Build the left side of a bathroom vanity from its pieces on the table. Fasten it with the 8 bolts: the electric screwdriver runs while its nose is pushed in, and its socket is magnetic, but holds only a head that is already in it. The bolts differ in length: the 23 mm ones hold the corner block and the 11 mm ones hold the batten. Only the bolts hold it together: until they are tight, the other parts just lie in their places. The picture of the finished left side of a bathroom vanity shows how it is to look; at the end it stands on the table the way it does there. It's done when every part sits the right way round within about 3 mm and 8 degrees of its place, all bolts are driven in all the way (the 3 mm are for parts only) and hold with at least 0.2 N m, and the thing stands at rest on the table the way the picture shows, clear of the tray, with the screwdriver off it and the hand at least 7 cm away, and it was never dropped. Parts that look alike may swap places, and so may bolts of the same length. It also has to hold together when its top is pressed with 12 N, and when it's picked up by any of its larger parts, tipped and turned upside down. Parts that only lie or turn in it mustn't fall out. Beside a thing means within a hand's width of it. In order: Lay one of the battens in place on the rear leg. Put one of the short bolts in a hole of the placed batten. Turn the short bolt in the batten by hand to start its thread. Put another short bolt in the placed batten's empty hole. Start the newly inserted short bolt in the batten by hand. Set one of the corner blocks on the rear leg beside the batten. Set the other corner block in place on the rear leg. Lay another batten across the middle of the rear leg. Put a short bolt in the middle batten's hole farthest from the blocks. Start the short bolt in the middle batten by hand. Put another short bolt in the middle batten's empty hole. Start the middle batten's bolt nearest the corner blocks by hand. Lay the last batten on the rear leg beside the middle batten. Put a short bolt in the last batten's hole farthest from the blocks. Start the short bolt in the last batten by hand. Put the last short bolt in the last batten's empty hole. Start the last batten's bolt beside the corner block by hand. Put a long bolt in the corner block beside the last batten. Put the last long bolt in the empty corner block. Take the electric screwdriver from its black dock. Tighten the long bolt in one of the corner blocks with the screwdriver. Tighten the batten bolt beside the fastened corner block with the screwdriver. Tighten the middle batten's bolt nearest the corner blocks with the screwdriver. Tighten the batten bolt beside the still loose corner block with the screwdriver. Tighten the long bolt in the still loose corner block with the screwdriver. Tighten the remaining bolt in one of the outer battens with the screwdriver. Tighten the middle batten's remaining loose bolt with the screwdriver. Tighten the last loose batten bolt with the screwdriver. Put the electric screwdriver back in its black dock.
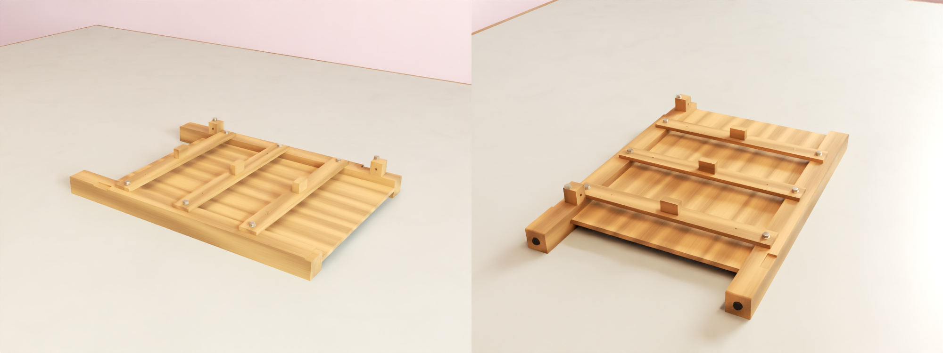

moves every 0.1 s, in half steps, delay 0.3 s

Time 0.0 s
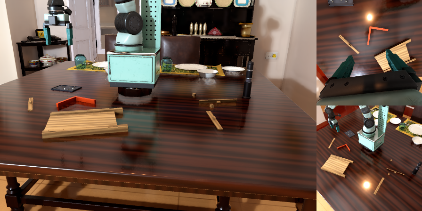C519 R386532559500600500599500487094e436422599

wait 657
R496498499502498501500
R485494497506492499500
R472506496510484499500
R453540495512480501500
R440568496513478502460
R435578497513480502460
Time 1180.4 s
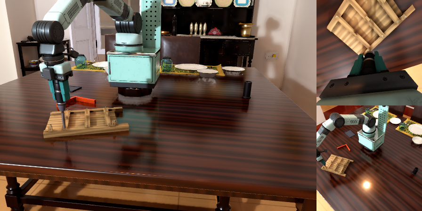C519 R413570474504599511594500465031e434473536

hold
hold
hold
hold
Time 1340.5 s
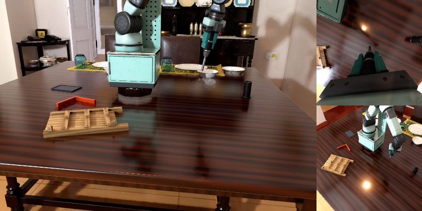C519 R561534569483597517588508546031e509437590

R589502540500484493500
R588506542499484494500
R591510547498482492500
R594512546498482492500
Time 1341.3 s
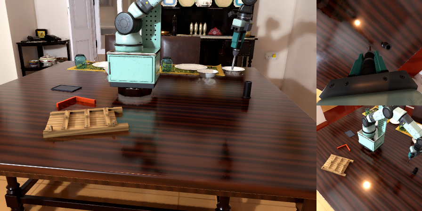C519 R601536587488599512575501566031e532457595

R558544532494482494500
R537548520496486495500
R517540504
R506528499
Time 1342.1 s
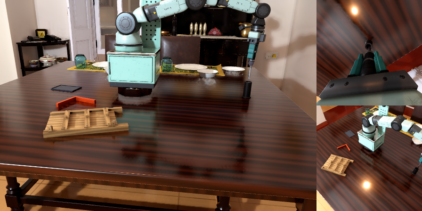C519 R621551599493600505560500580031e545479603

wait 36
R498500499
R496500495
R496500492
R497500493
R498504496
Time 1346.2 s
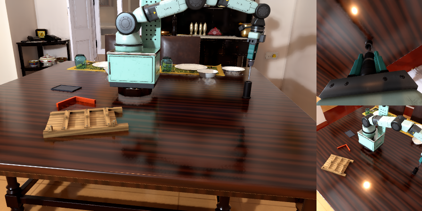C519 R621551598493600505560500580031e544478602

R498512499
R498524499
R498538499
R497544498
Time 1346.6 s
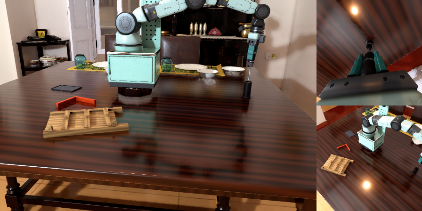C519 R620552597494600505560500580031e544478602

R497544498
R498538499
R500530500
R501522503
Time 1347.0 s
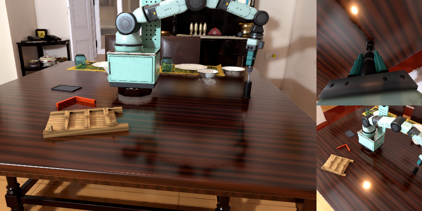C519 R620562597493600505560500580031e545481601

R501518503
R502512501
R500508500
hold
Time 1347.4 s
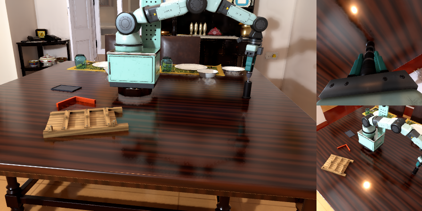C519 R620567597493600505560500580031e546484601

hold
R500498500
hold
hold
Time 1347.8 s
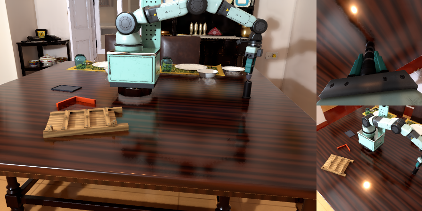C519 R620568597493600505560500580031e546484601

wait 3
R500502500
R500504500
R500504500
R500504500
R500504500
R500504500
R500504500
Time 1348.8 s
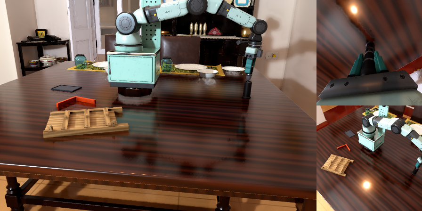C519 R620569597494600505560500580031e546485601

R500504500
R500504500
R500504500
R500504500
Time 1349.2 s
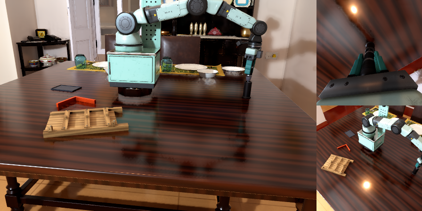C519 R620570597493600505560500580031e546485601

R500504500
R500504500
R500504500
R500504500
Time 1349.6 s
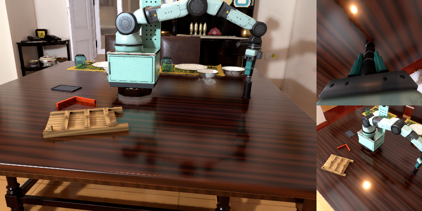C519 R620572597493600505560500580031e547486601

R500504500
R498504499
R500496500
hold
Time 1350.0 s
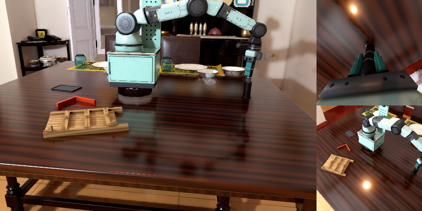C519 R620573598494600505560499580031e547487601

hold
hold
hold
hold
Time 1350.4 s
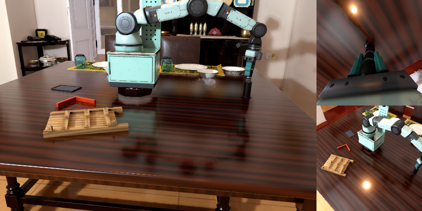C519 R620573598493600505560500580031e547487601

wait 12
R500500500500500500529
hold
hold
hold
hold
hold
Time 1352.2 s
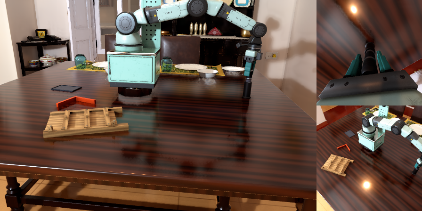C519 R620573598494600505560500580060e547487601

R500498500
R501492498
R501480498
R501468498
R501454498
R503438499
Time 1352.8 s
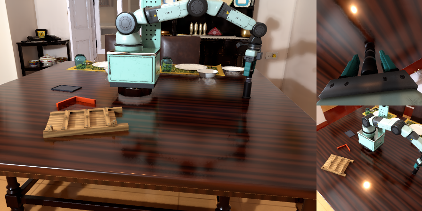C519 R620571597493600505560500580060e547486601

R504426501
R503428499
R498438499
R497446501
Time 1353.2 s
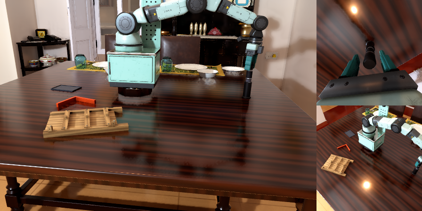C519 R620560597494600505560500580060e545480601

R497458501
R497470501
R498484499
R498492499
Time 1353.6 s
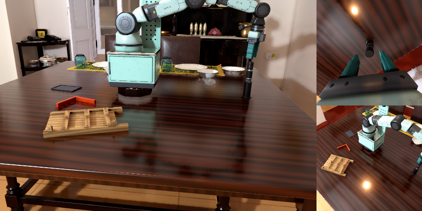C519 R620546597494600505560500580060e543476602

hold
hold
hold
hold
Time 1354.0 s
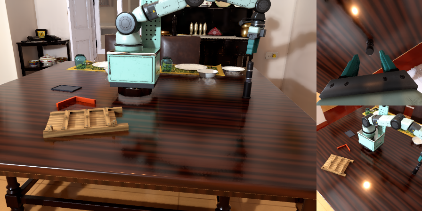C519 R620544597494600505560500580060e543475602

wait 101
R498492499
R493470496500498500500
R477456487500496500500
R451456469500492500500
R427466454500488500500
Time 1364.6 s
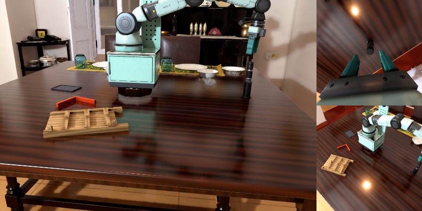C519 R619542597493600505560500580060e542473602

R416476446500486500500
R412484444500486500500
R410494444500488500500
R409500446499490502500
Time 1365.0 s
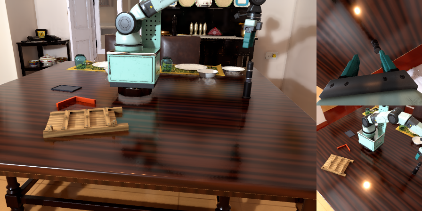C519 R608534589493600505554500584060e531455596

R406500442499492502500
R410502444500492500500
R410508447500492500500
R409512449500492500470
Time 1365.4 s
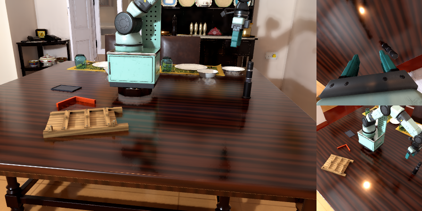C519 R586533575493600503546500589060e517442591

R409512449502492501500
R405510448501492503500
R410510452499492502500
R411512450498492499500
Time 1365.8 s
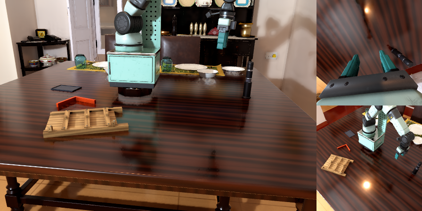C519 R569535565493600503541500591060e504435587

R412514448500492500500
R410516444500494500500
R409516446500494500500
R406516447500494500500
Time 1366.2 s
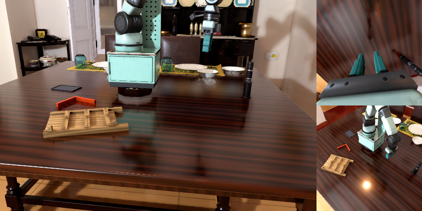C519 R549538554493600503536500593030e494431584

R407514448500492500500
R407514448500492500500
R404514446500494500500
R404516446500494500500
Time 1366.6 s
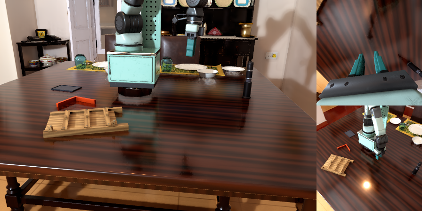C519 R529541542494600503531500595030e485429581

R407520448498494499500
R411522450498494499500
R409520446500494500500
R409518446500492500500
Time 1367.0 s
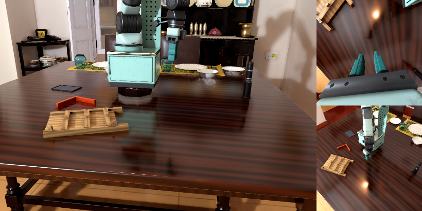C519 R509544531494600502526499597030e477429576

R405522448499492502500
R405528451499494502500
R410528452498494499500
R410526452498494499500
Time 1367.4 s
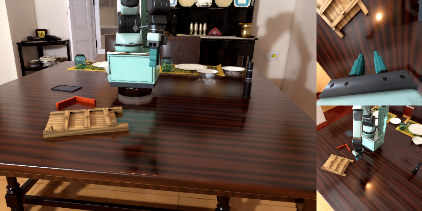C519 R489549519494600502521499598030e469432569

R412524451500492500500
R410526447500492500500
R410528447498492499500e457534464
R409528449498494499500
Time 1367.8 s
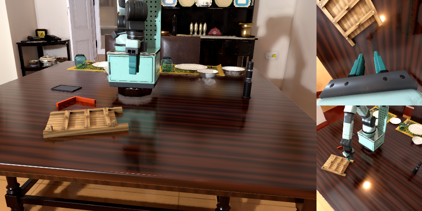C519 R470555509495600501516500599030e460437560

R409530453498492499500
R409530453500492500500
R411530450501492498500
R414532449499492497500
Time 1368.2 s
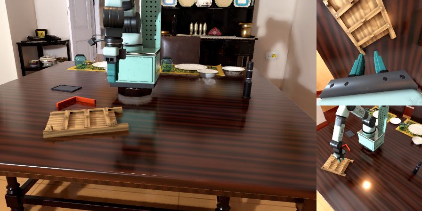C519 R448561496496600501509500600030e449444553

R413536454498492499500
R414540457498490499500
R414542457498490499500
R412546456498490499500
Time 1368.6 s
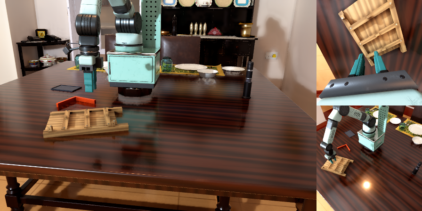C519 R431568487497600501504499600030e437456546

R418550457499488497500
R425556462499488497500
R441562470498490499500
R460560481498492499500
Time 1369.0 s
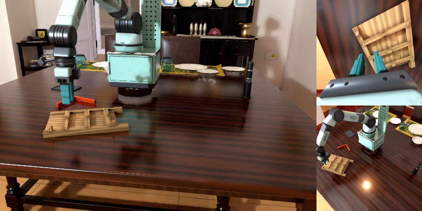C519 R413577477498600501496499600030e425472540

R479552488
R492536494
R499518497
hold
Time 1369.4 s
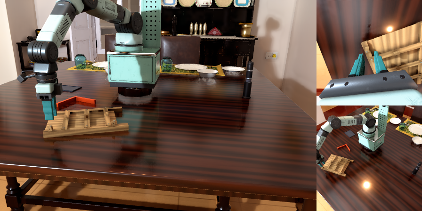C519 R401590471500600501489499599030e419488537

hold
R500500500
hold
hold
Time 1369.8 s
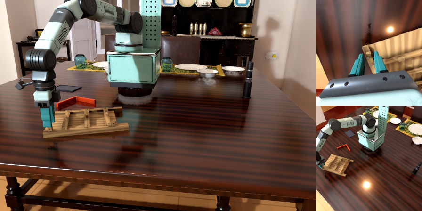C519 R401593471500600500489500599030e419490537

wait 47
R500504500
R500510500
R501514498
R501516498
R501516498
R501512498
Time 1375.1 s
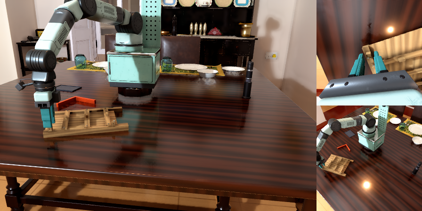C519 R401594471500600500489500599030e419491536

R501510498
R500508500
R500506500500502500470
hold
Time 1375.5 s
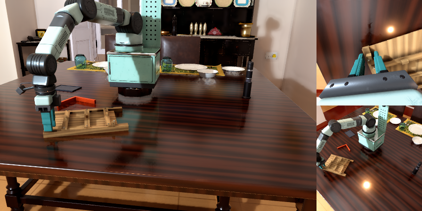C519 R401597470500600500489500599030e420494536

hold
hold
hold
hold
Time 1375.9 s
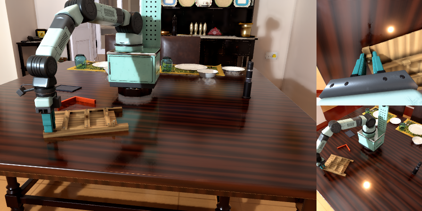C519 R401598470500600500490500600014e420494536

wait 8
R500502500
R500506500
R500512500
hold
hold
R500510500
R500508500500496500500
R500508500500492500500
R500510500500490500500
R500510500500490500500
R500508500500488500500
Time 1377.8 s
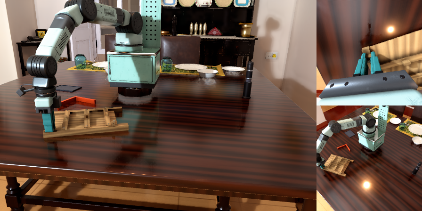C519 R401598470500600500489500599014e419495536

R502508501500488500500
R502510501
R502510501500494500500
hold
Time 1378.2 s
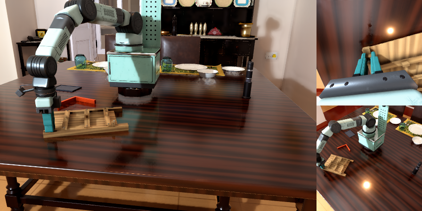C519 R401598470500600500482500598015e419495536

hold
hold
hold
hold
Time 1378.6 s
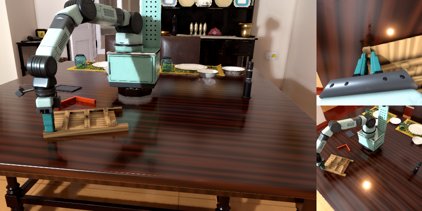C519 R401598470499600500480500598015e419495536

hold
Re491508503
hold
hold
hold
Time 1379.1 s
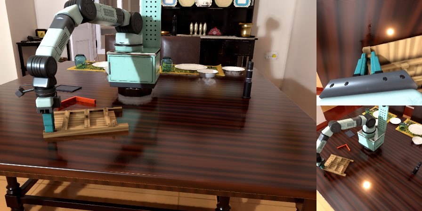C519 R401598470499600500480500598015e418495536

hold
hold
hold
hold
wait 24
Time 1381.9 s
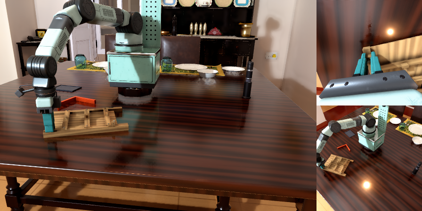C519 R401598470500600500480500598015e418495536

hold
hold
hold
hold
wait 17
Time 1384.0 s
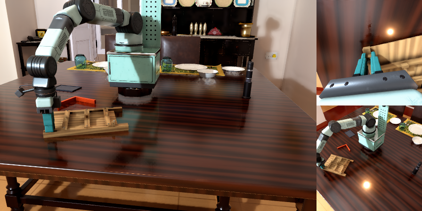C519 R401598470500600500480500598015e418495536

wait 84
R501510503500494500500
R501510503500490500500
R501510503500488500500
R499510502500486500500
